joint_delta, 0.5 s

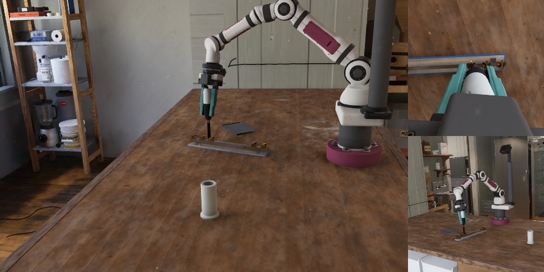R joints 14 45 75 -2 69 -108, 501 -65 134, 10 23 -97, 91 -41 0, 30. Camera 206 1356 516, 20 -93 -31, -98 -20 -4

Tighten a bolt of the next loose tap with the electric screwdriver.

R500505505505488501470
